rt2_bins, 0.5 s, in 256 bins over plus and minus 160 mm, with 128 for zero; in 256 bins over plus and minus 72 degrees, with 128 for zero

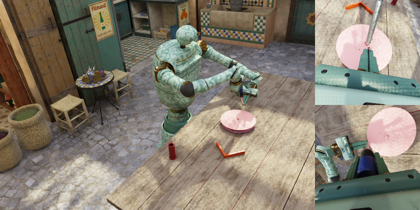R 543 -32 261, 1 48 -87, -1 -87 -48, 37. L 540 61 119, -2 -82 -57, -100 2 1, 2. Base. Camera 1136 -1468 1173, -57 62 -54, 78 62 -11

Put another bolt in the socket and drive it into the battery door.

0 125 135 121 128 128 128 208 128 128 128 128 128 128 255 128 128 128
